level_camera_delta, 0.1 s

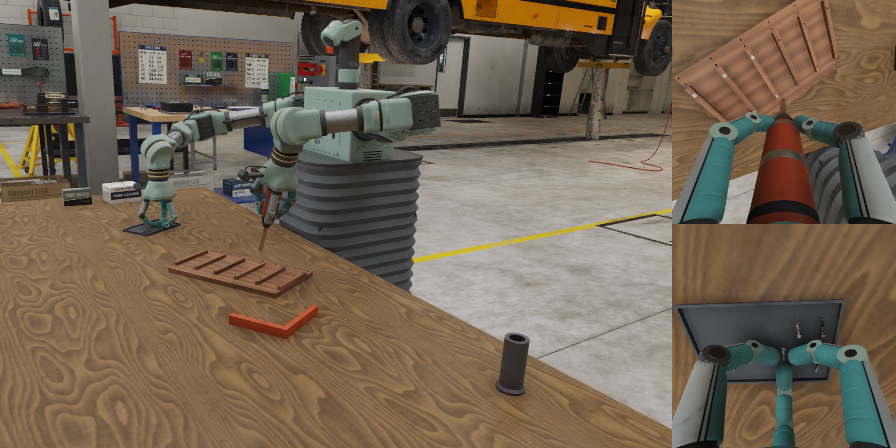R -523 500 1700, 0 100 0, 84 0 54, 12, tips 0 -14 132, 12 7 132, -12 7 132. L -145 344 1313, -24 92 32, -85 -35 38, 25, tips 0 21 145, 18 -10 145, -18 -11 145. Base. Camera 502, 1 27 96, 100 -4 0

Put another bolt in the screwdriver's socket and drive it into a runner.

R500503501500500500493t500503498i495497497m504497497 L500499500500500500485t500475486i463520469m538516469 B500500500
